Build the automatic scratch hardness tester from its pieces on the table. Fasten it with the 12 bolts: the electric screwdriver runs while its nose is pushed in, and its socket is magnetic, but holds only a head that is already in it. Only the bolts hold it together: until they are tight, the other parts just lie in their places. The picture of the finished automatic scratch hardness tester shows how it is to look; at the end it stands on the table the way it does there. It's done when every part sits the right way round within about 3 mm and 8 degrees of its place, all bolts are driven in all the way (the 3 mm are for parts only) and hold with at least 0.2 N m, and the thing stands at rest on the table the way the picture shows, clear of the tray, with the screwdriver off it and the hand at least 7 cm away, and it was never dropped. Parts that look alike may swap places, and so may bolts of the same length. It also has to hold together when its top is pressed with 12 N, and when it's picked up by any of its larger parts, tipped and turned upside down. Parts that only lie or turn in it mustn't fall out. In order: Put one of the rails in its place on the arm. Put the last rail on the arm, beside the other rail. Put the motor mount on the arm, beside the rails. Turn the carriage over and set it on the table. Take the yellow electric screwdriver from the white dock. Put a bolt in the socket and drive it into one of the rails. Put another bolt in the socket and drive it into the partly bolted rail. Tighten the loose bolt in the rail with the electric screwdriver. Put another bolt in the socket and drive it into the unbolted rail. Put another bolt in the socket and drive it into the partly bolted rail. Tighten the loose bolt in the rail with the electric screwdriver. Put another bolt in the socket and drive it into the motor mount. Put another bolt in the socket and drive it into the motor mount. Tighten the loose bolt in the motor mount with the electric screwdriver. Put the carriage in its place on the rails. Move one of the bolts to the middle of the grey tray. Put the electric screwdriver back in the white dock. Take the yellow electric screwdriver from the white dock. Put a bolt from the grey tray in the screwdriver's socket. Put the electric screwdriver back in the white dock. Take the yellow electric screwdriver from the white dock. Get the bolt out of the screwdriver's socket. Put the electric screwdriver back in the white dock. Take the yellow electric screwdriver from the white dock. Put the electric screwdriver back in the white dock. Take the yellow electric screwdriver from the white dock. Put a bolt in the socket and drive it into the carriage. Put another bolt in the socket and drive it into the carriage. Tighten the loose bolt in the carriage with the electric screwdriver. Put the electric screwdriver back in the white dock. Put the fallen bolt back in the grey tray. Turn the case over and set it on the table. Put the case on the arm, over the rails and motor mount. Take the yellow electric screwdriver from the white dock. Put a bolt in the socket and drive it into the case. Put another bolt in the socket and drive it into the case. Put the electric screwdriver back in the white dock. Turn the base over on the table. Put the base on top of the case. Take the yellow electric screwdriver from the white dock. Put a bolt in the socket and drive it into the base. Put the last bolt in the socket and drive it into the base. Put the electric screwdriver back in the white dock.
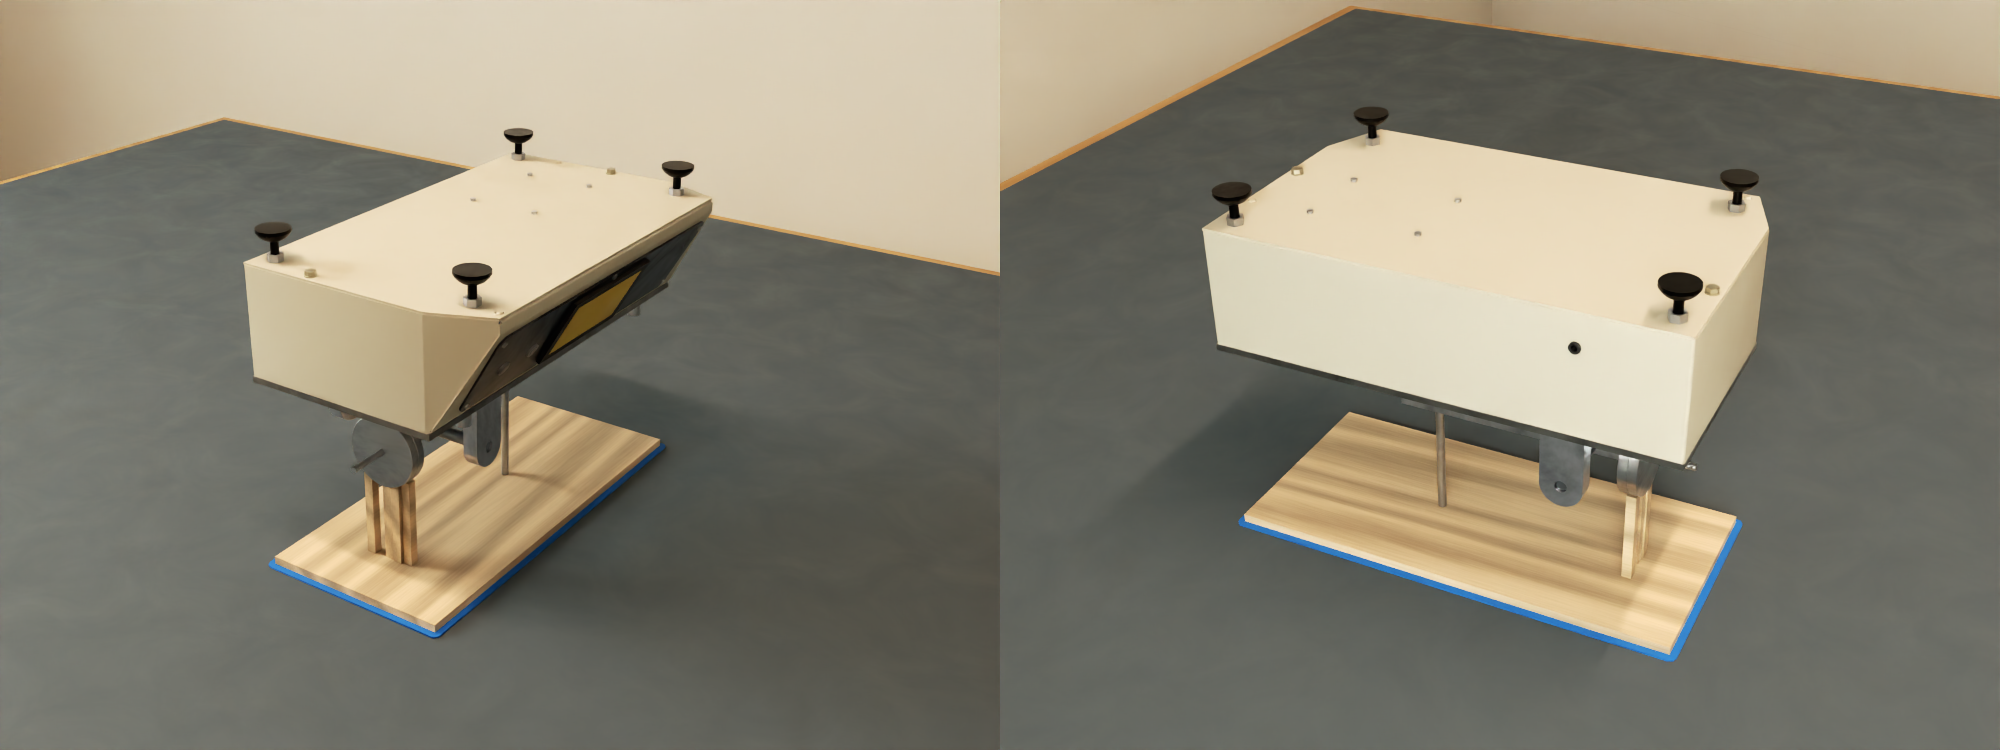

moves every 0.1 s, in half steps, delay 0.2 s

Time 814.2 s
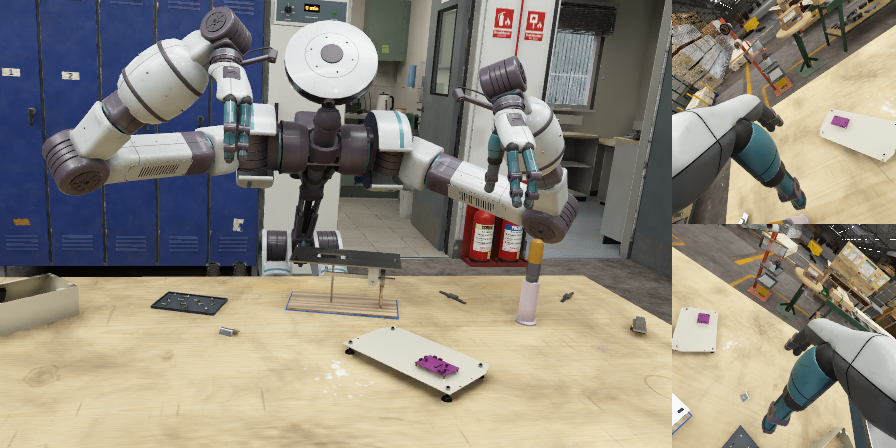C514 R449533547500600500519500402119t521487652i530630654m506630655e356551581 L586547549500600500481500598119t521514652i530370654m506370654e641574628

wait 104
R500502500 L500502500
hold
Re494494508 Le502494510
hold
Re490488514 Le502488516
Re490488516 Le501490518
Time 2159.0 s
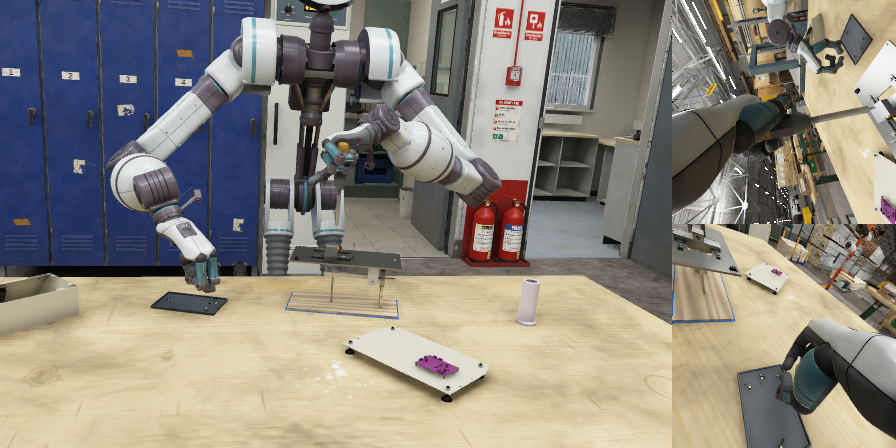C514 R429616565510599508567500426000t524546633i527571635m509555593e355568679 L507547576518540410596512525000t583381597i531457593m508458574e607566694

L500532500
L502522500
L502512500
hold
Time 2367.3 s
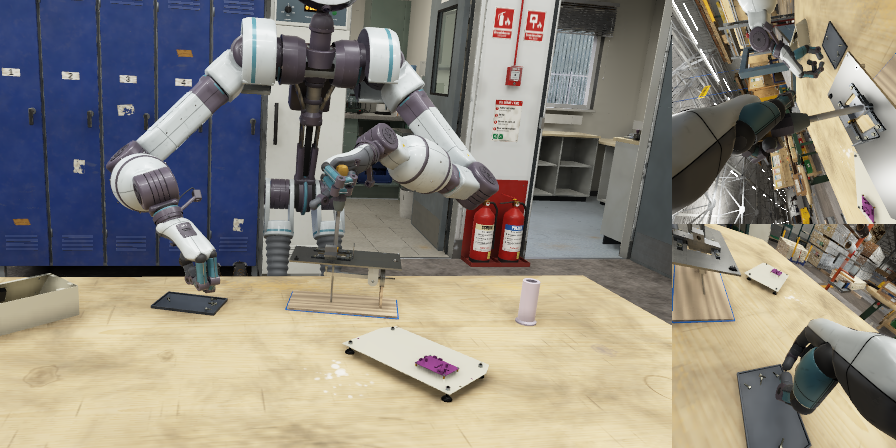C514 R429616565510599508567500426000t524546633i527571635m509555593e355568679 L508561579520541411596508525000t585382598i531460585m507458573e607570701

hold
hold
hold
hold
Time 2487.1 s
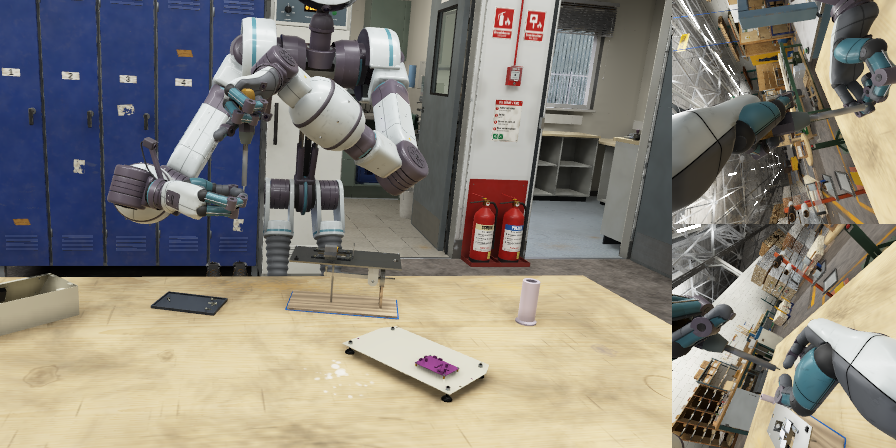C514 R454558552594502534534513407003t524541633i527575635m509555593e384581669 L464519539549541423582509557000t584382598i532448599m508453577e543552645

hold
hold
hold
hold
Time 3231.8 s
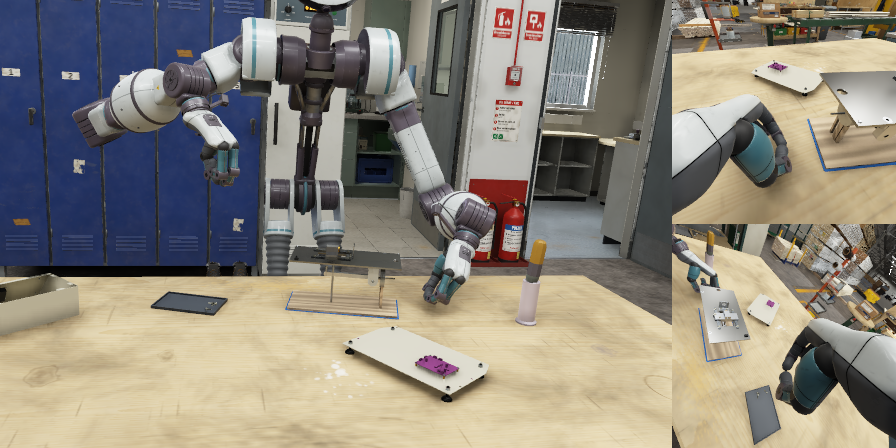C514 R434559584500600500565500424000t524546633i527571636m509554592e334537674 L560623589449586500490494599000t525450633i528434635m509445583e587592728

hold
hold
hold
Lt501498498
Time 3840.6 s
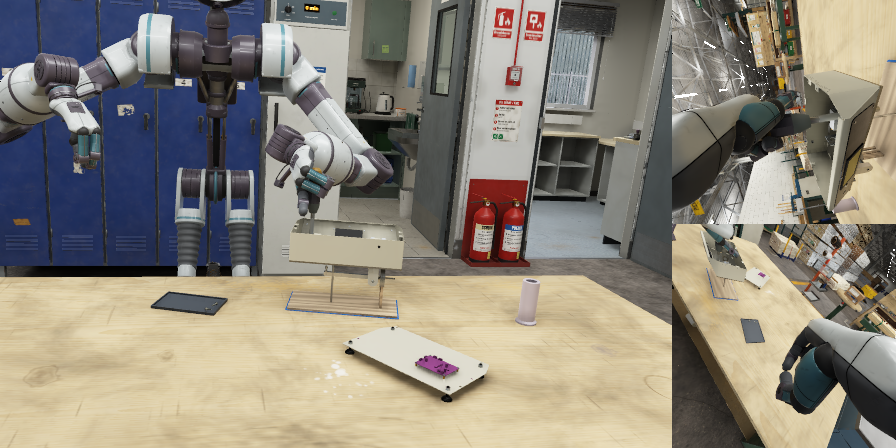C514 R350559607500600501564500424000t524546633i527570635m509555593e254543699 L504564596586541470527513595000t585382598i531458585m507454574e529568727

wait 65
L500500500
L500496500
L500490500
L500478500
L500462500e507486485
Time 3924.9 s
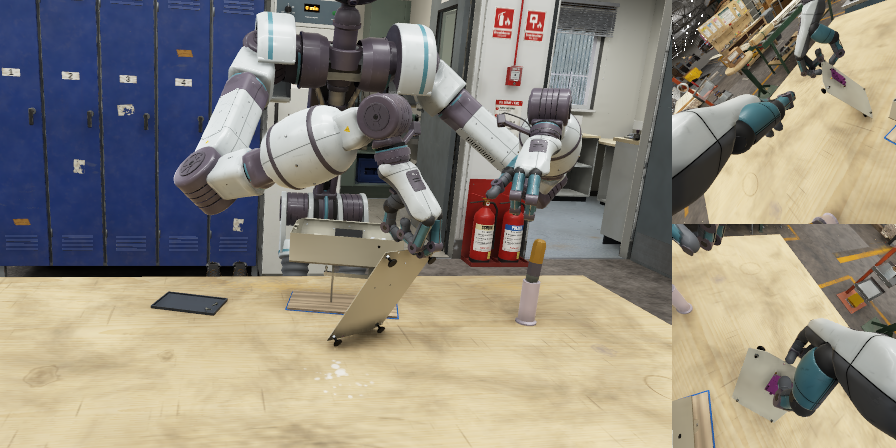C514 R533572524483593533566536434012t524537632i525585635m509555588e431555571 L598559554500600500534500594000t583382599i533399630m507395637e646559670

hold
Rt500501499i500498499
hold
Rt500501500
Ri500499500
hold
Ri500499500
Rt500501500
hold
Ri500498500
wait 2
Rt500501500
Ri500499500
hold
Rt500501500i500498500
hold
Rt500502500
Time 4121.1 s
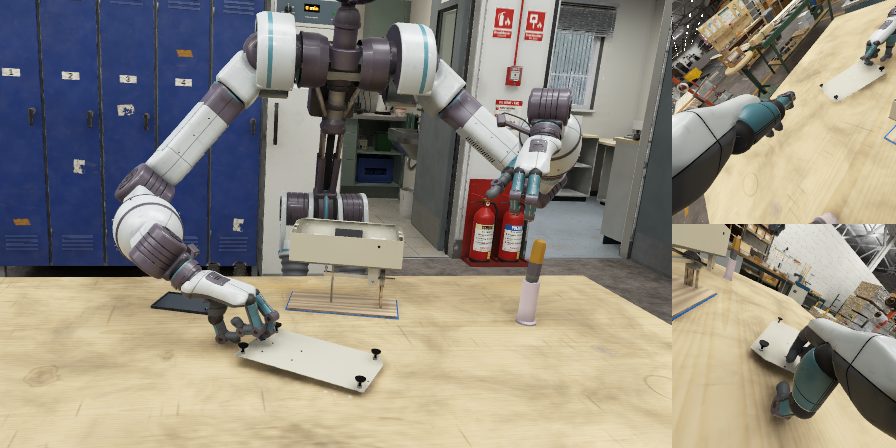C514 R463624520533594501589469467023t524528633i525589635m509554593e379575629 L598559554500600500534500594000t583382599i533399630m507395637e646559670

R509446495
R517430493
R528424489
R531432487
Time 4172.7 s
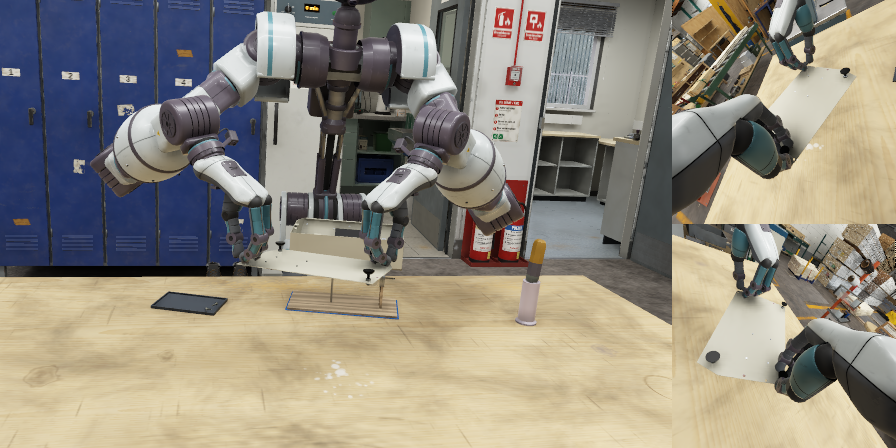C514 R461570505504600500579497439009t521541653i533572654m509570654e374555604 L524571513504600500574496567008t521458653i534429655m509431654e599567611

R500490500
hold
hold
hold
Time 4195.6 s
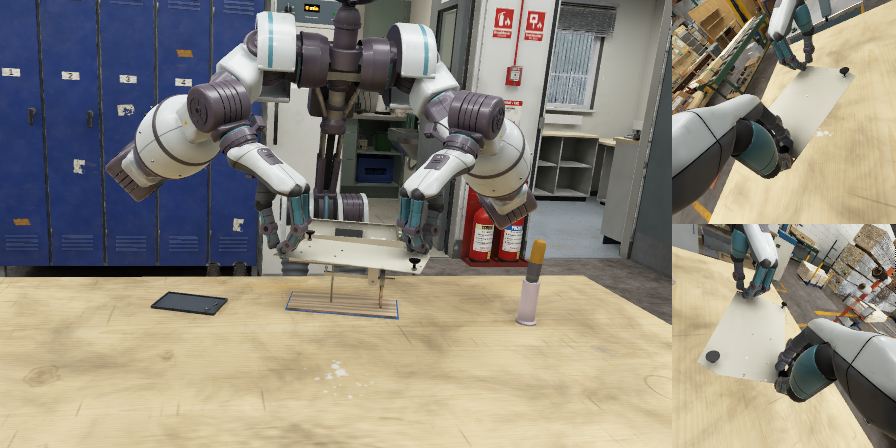C514 R480565496504600504584499446009t522542653i534573654m509570655e390553588 L542565510504600503568495573007t521458653i534429655m508431654e607562612

R584496460500490500500t501511497 L575498487502488502500
R584496462500490500500 L576500485502488502500
R583496464502490502500 L574500484504488501500
R583496464502490500500 L571498486502488500500
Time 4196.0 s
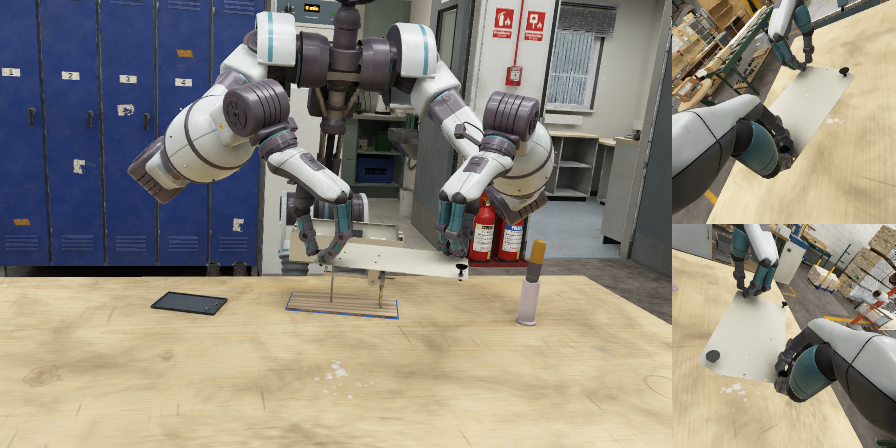C514 R497564488503600506588501453009t522542653i534573654m509570655e407551576 L558565507503600505562494578007t521457653i534429655m508431654e614560615

R583500466502490500500 L569498486502490500500
R579500467500490500500 L567502487502490500500
R568498471500490500500 L559498490502490500500
R550498480500494500500 L540498493
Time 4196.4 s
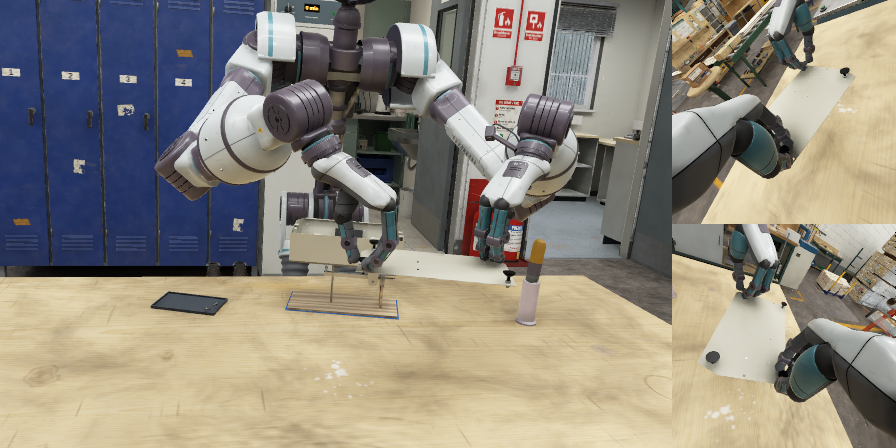C514 R514565480501600509592502460009t522542653i534573654m509570655e424546567 L574565504501600508555493583007t521457653i534429655m508431654e619557617

R530500489 L521498496500496500500
R511498496498498500500
L498496500
hold
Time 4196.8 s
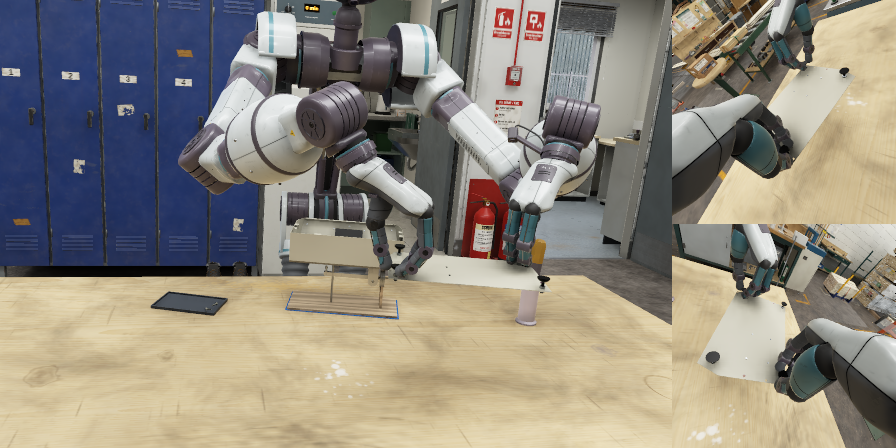C514 R526565475500600509593503464009t522542653i534572654m509570655e436541563 L584566502500600509551492586007t521458653i534429655m508431654e621555617

hold
hold
hold
hold
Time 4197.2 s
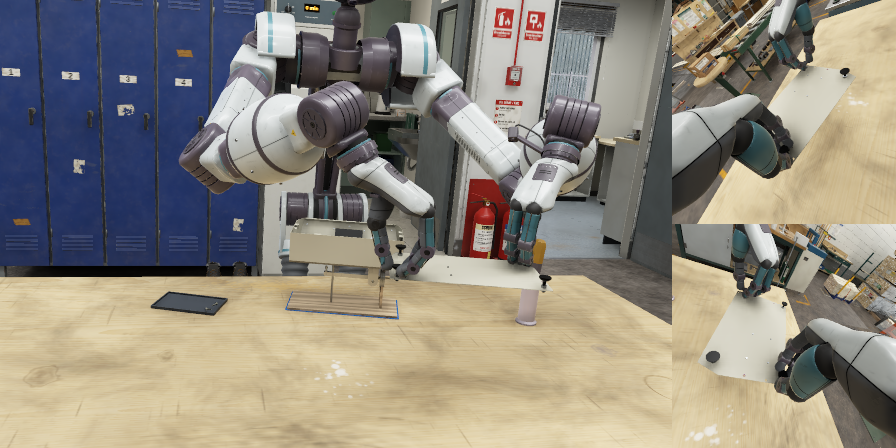C514 R526565475500600509594503465009t522542653i534572654m509570655e436541563 L584565502500600509551492586007t521457653i534429655m508431654e621555617

hold
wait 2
Li498508497 B495500500
B483499500
B469498499
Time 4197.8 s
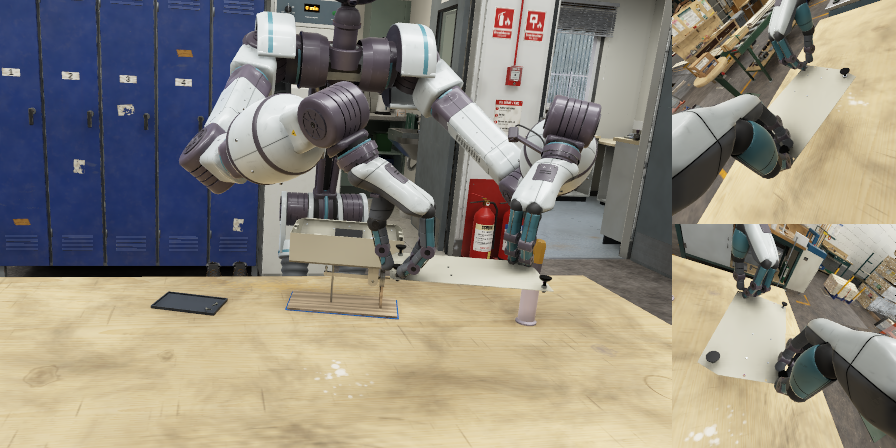C514 R526565475500600509594503465009t522542653i534572654m509570655e436541563 L584565502500600509551492586007t521457653i534429655m508431654e621555617

R498490512 L494490511 B456497499
B446496499
B440496499
B437496499
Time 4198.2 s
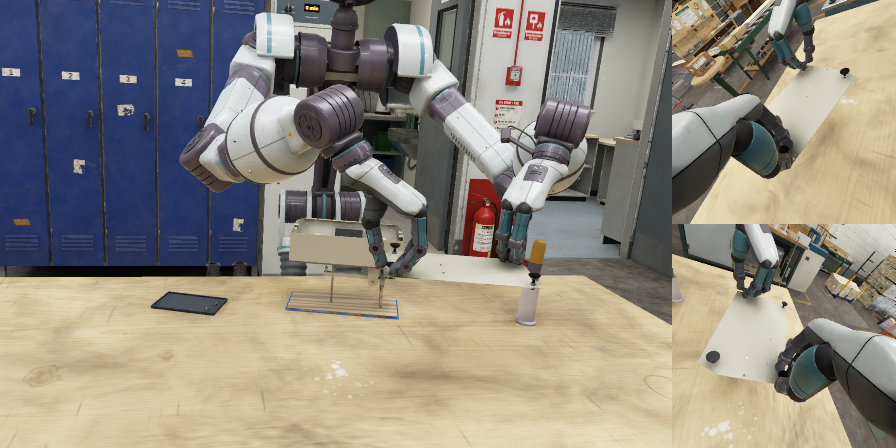C514 R523566485500600509594503465009t522542653i534572654m509570655e434541574 L581566512500600510551491586007t521457653i533429655m508431654e619555628

B438496499
B442496499
B449496499
B459497499
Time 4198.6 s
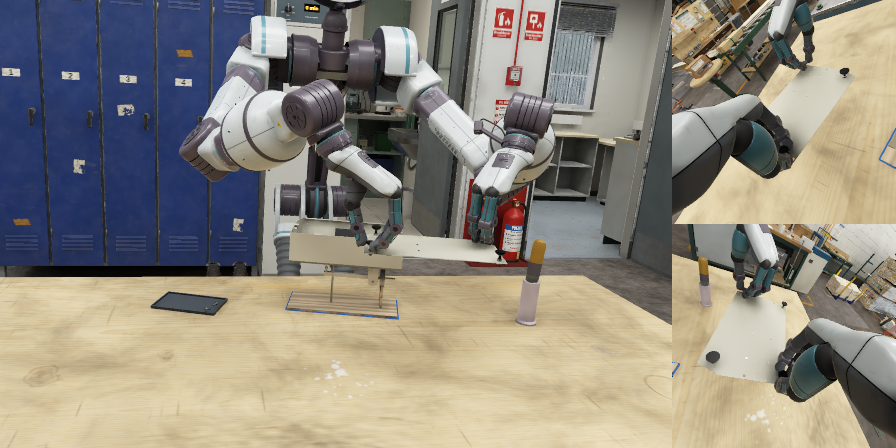C514 R516565511500600509594503465009t522542653i534572654m509570655e427541599 L574565538500600509551492586007t521458653i533429655m508431654e612555653

B471498499
B485499500
hold
hold
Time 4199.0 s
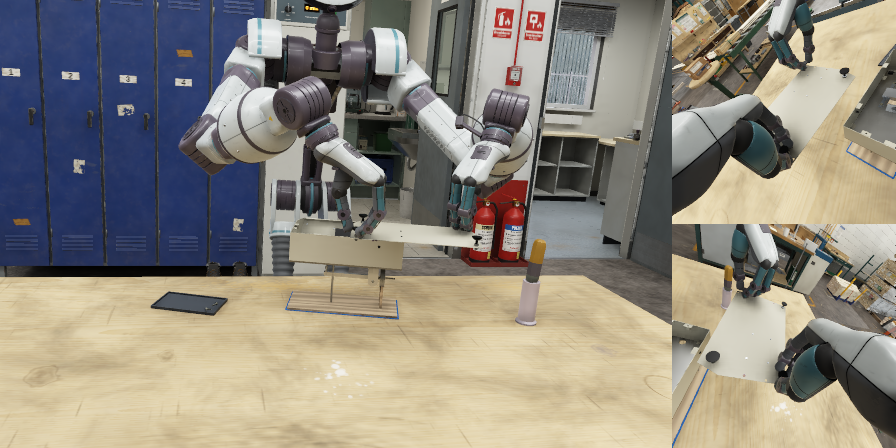C514 R511564530500600508593503464009t522542653i534572654m509570655e422541617 L569564557501600509551492585007t521458653i533429655m508431654e608555671

hold
hold
hold
hold
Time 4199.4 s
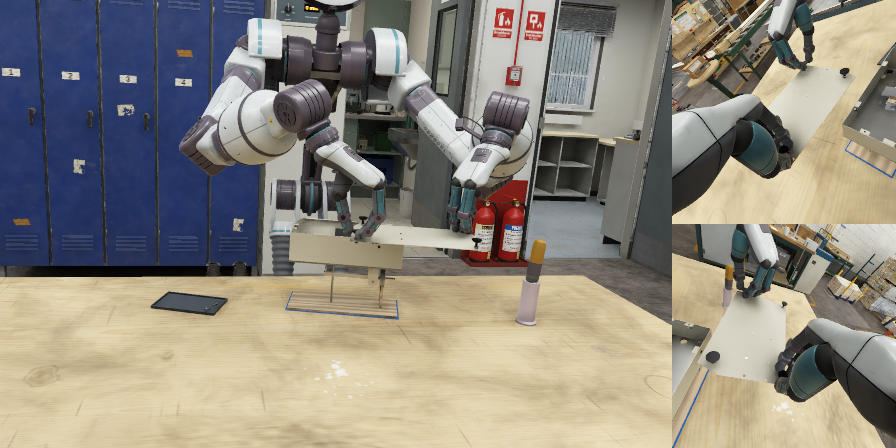C514 R511565529500600509593503465009t522542653i534572654m509570655e422541618 L569566556500600509551492585007t521458653i533429655m508431654e608555672

hold
hold
hold
hold
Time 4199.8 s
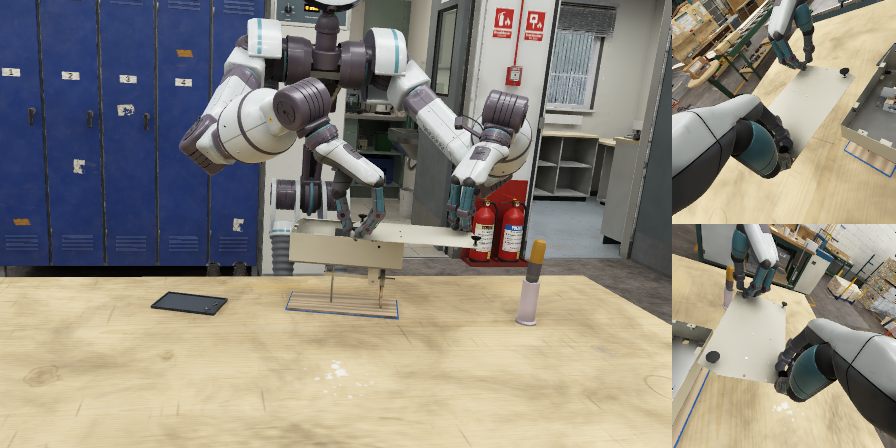C514 R511564530500600508593503465009t522542653i534572654m509570655e422541618 L569565557501600509551492586007t521458653i533429655m508431654e608555672

hold
hold
hold
hold
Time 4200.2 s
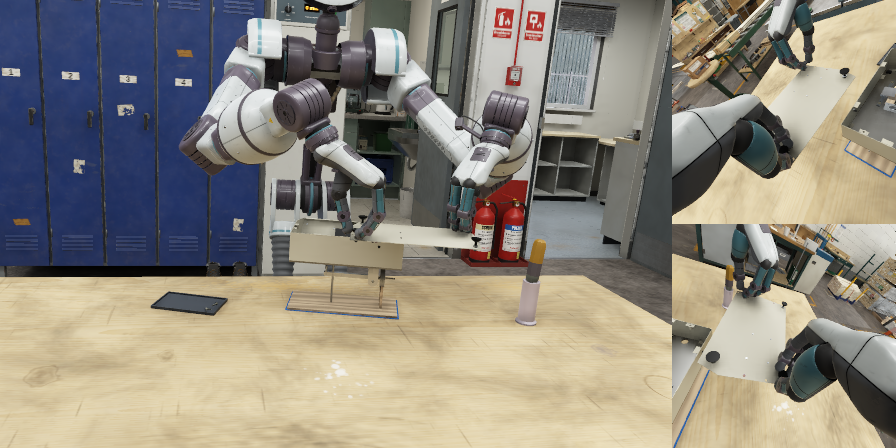C514 R511565530500600509593503465009t522542653i534572654m509570655e422541618 L569565557500600509551492585007t521458653i533429655m508431654e608555672

hold
hold
hold
hold
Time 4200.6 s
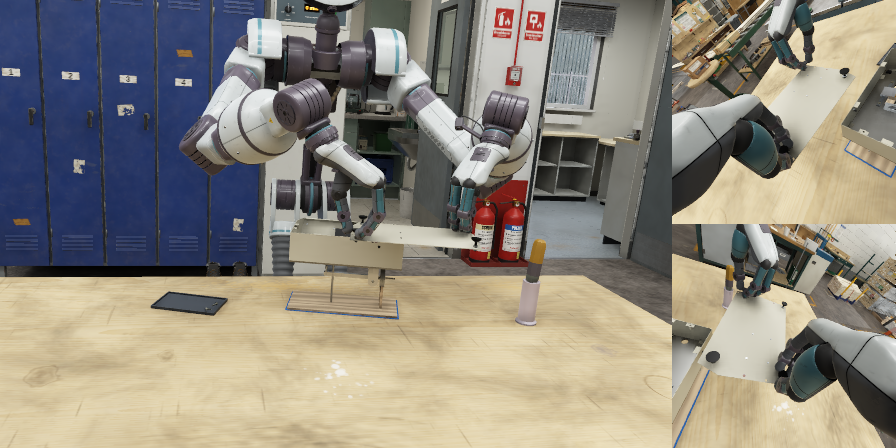C514 R511565530500600509593503465009t522542653i534572654m509570655e422541618 L569565557500600509551492585007t521458653i533429655m508431654e608555672

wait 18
Lt502490497
hold
hold
hold
hold
hold
hold
hold
hold
Ri499497499
hold
hold
hold
Rm499495497
hold
hold
Rm500495498
hold
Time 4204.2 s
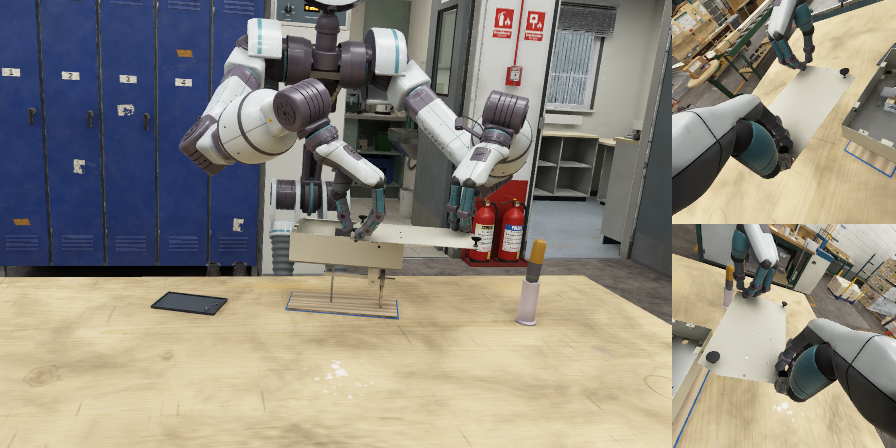C514 R511565530500600509593503465009t522542653i534573654m509570654e422541618 L569565557500600509551492586007t520458653i533429655m508431654e607555672

hold
hold
hold
hold
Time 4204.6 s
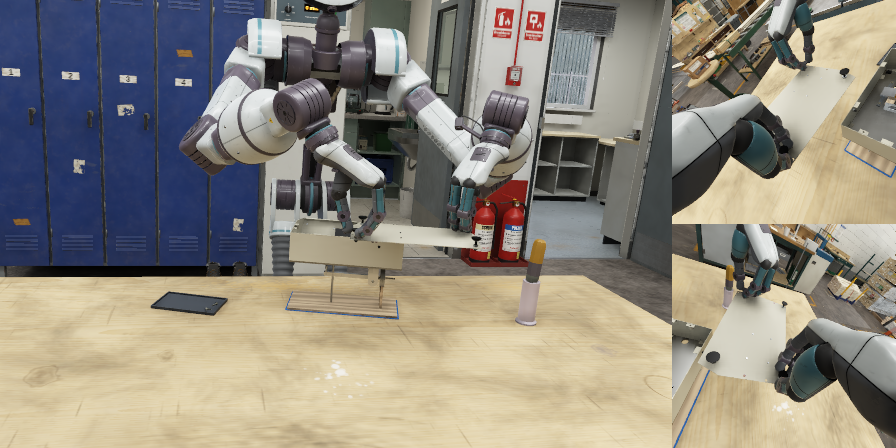C514 R511565530500600509593503465009t522542653i534573654m509570654e422541618 L569565557500600509551492586007t520458653i533429655m508431654e607555672

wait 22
Rt501512496
hold
hold
Ri499496499
Lm501503498
hold
hold
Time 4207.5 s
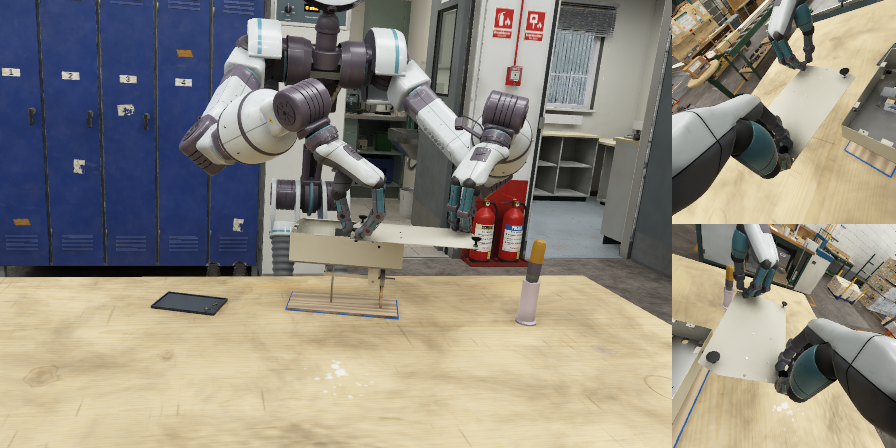C514 R511565530500600509593503465009t522542653i534573654m509570654e422541618 L569565557500600509551492586007t520458653i533429655m508431654e607555672

Lm500502499
hold
hold
hold
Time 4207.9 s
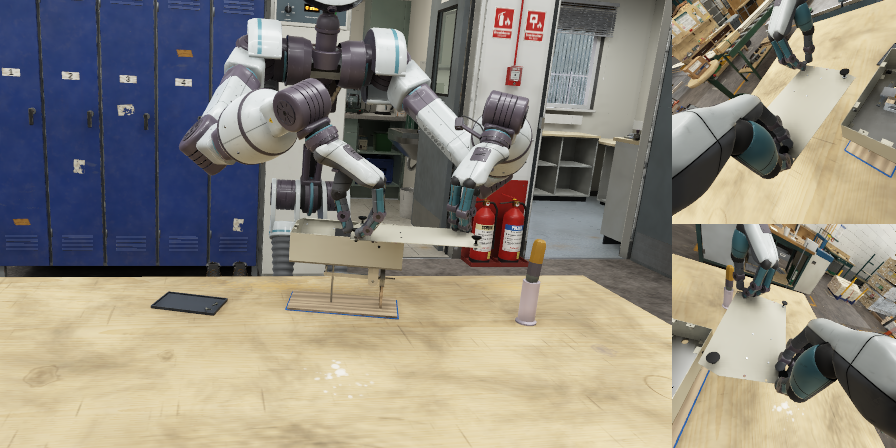C514 R511565530500600509593503465009t522542653i533572654m509570654e422541618 L569565557500600509551492586007t521458653i533429655m509432654e607555672

hold
hold
Lt503489497
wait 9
Li499507498
hold
hold
hold
hold
hold
hold
hold
Rm500496499
hold
Rm500496498
hold
hold
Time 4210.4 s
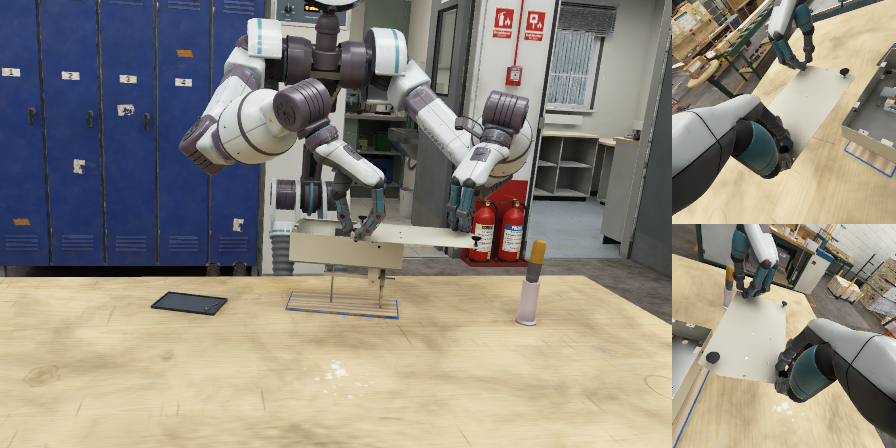C514 R511565530500600509593503465009t522542653i533572654m509570655e422541618 L569565557500600509551492585007t521458653i534429655m509431654e607555672

hold
hold
hold
hold
hold
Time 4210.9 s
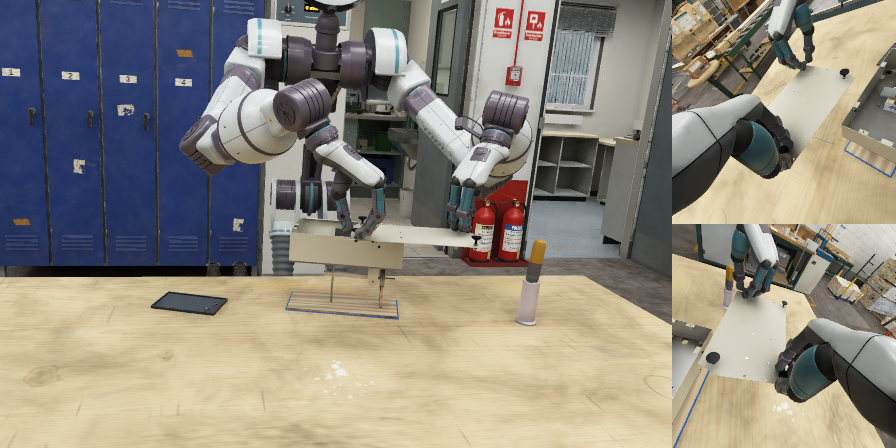C514 R511565530500600509593503465009t522542653i533572654m509570654e422541618 L569565557500600509551492585007t521458653i534429655m509431654e607555672

hold
hold
hold
hold
Lm500502500
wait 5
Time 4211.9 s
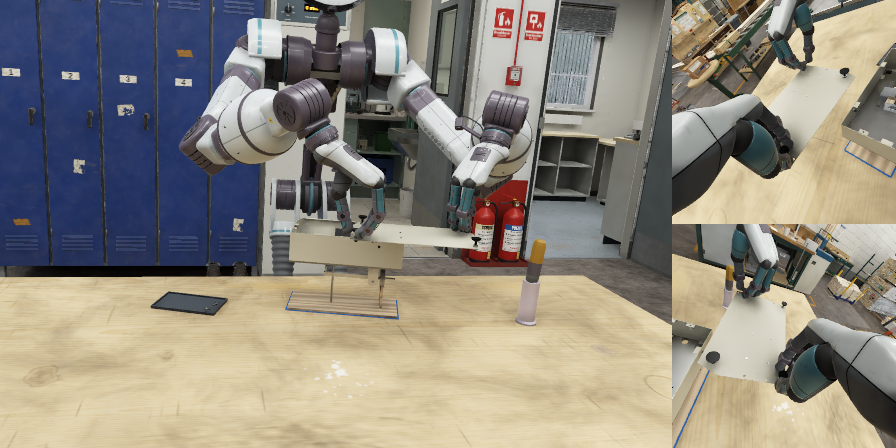C514 R511565530500600509593503465009t522542653i533572654m509570654e422541618 L569565557500600509551492585007t521458653i534429655m509431655e607555672

hold
hold
hold
Lm499502499
Rt501511497
hold
hold
hold
hold
hold
hold
hold
hold
hold
hold
hold
hold
hold
hold
hold
hold
hold
hold
hold
hold
hold
hold
hold
hold
hold
hold
hold
hold
hold
Lt502489497
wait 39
Lm500503498
hold
Lm500502499
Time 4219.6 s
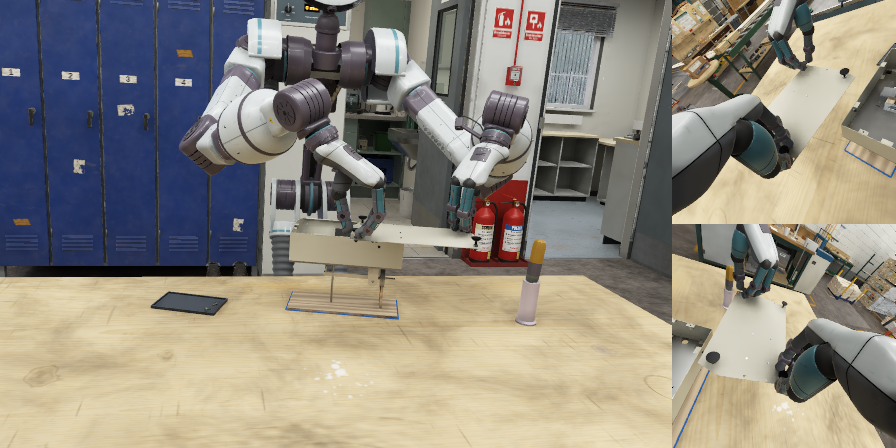C514 R511565530500600509593503465009t522542653i533572654m509570654e422541618 L569565557500600509551492586007t521458653i534429655m508432655e607555672

hold
hold
hold
hold
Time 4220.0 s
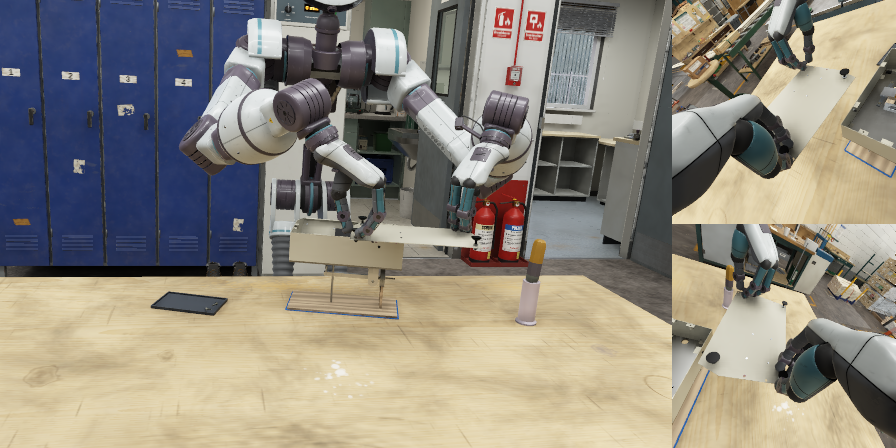C514 R511565530500600509593503465009t522542653i533572654m509570654e422541618 L569565557500600509551492586007t521458653i534429655m509432654e607555672

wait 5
Lt503489497
hold
hold
hold
hold
Li499507497
Ri500495498
hold
hold
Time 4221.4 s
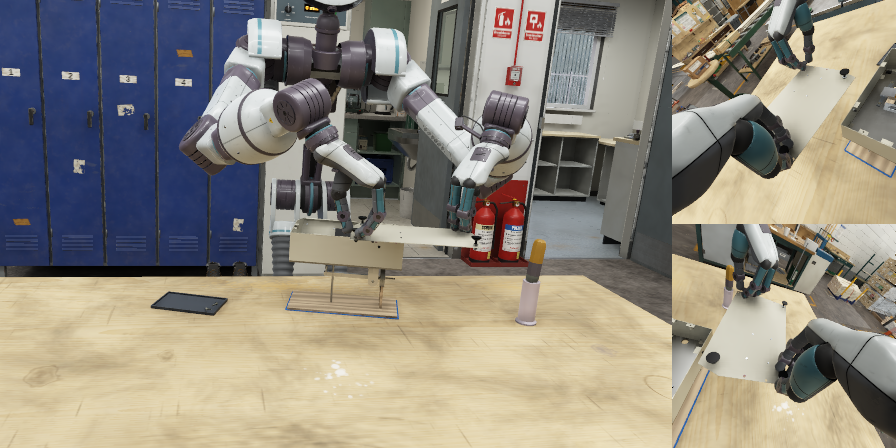C514 R511565530500600509593503465009t522542653i533572654m509570654e422541618 L569565557500600509551492585007t521458653i534430655m509432654e607555672

Ri499497499
hold
hold
Ri499496499
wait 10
Rm499496499
hold
hold
hold
hold
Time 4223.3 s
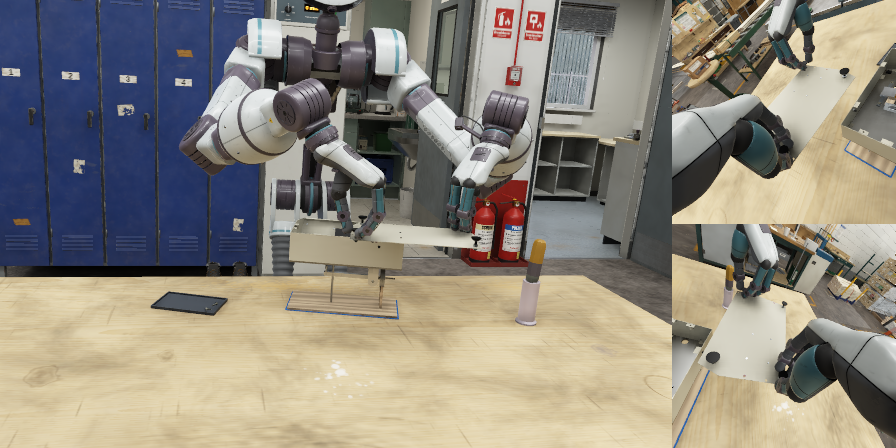C514 R511565530500600509593503464009t521542653i534572654m508570655e422541618 L569565557500600509551492586007t521458653i534430654m509432654e607555672

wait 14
R495500507 L493498507
R487500518 L485500518
R476500533 L476502533
R468500547 L466502547
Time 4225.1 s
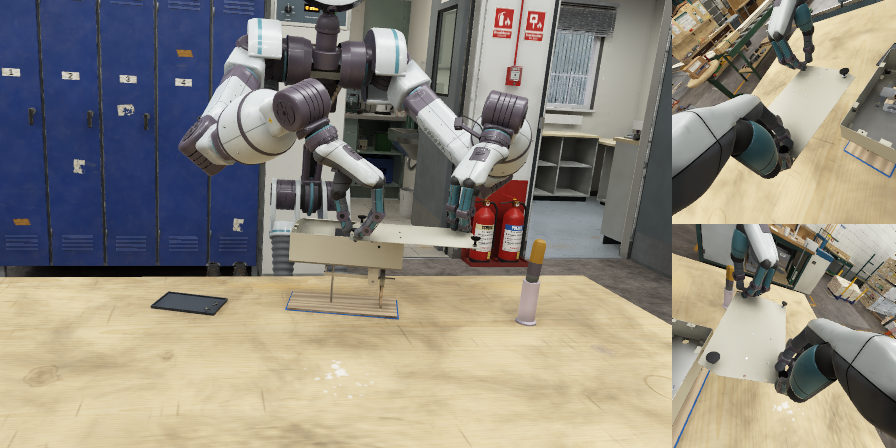C514 R510565531500600509593503464009t521542653i534572654m508570655e422541618 L568565557500600509551492586007t521458653i534430654m509432654e608555672

R460502558502500500500 L460502558i498508497
R455504563i499495498 L455502563502500502500t501490497i499505498m500504497
R455504563 L453504563
R457502562 L453504563
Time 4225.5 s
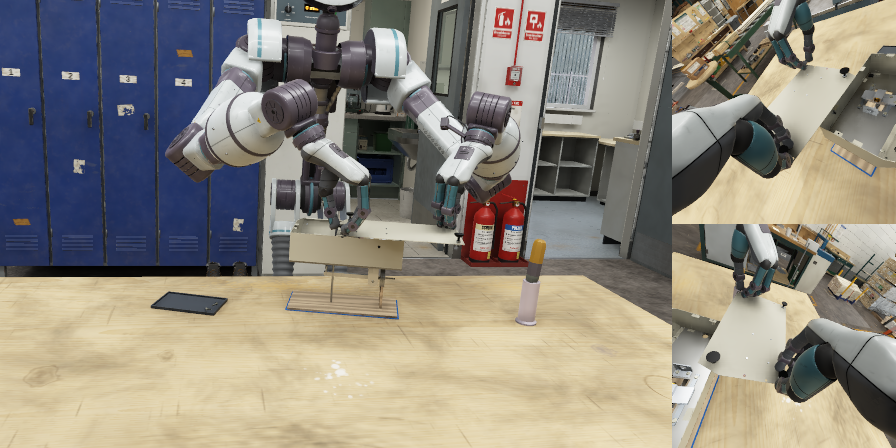C514 R503565541500600509593503464009t521542653i534572654m508570655e412547623 L562566567501600509551492586006t521457652i534430654m509431654e609560678

R459504560504498503500 L456504559
R460504556 L458502556
R470504544 L466502547502500502500
R481502531 L474502532
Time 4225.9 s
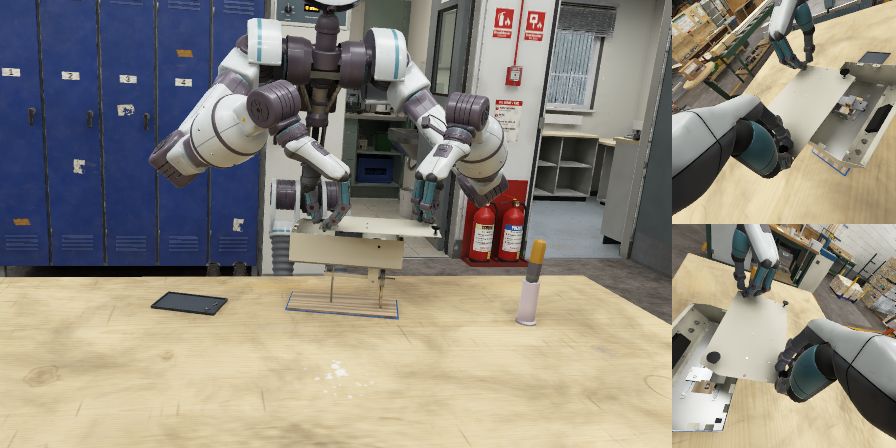C514 R494566554499600509594504465009t521542653i534572654m508570655e400553630 L552567580500600509551492586005t521456652i534431654m509431653e610565685

R491502517 L487502516
L493500505502500500500m500504499
Ri499496499
hold
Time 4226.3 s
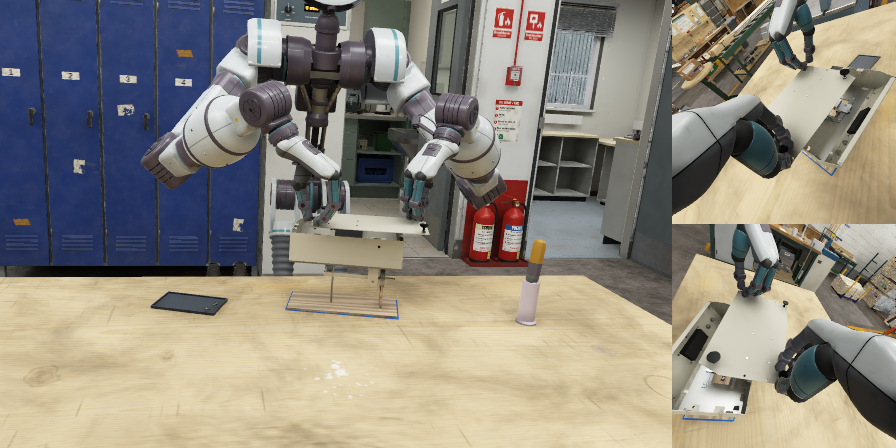C514 R490567559499600509594504465009t521542653i534572654m508570655e394555635 L548568586499600510551492586005t521456652i534431654m509432653e610567689

hold
hold
hold
hold
